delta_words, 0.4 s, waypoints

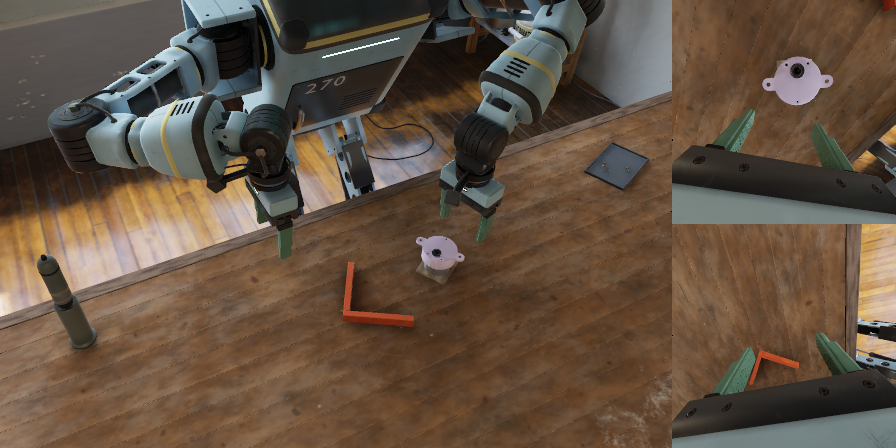R -101 781 736, -1 100 -3, -47 2 88, 85. L 255 863 845, 1 100 1, -67 0 74, 80. Base. Camera 1727, 1 72 70, 100 -1 0

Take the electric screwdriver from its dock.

R left 108 up 32 near 26 tipnear 3 ccw 2 tipleft 2 close 16 L right 48 up 4 away 33 ccw 22 B500500500
